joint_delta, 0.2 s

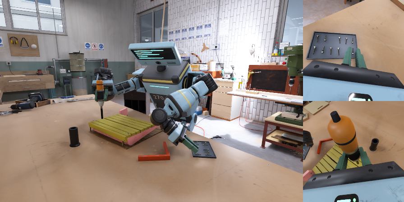R joints 108 20 -47 90 -124 72 13, 689 -30 970, 61 54 -58, 67 -75 0, 35. L joints 138 33 -129 71 -101 105 141, 584 461 791, -25 76 -60, 95 32 0, 13. Torso joints 263. Base. Camera 1240 719 1153, -78 -59 -22, -60 80 0

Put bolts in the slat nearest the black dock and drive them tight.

R524431478445484484499465 B500500500
